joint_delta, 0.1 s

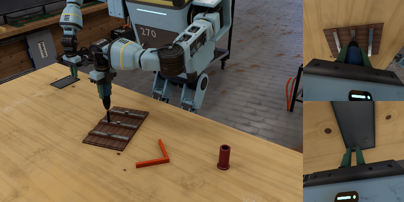R joints 15 103 -54 114 -103 33 24, 221 -539 35, 0 0 -100, 1 -100 0, 15. L joints 93 9 -86 90 76 -91 -9, 442 -25 166, 0 -1 -100, -100 0 0, 35. Torso joints 472. Base. Camera 1262 930 836, -66 -56 -50, -63 78 -3

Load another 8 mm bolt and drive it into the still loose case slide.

R500500499500501499499500 L501500500501501499500465
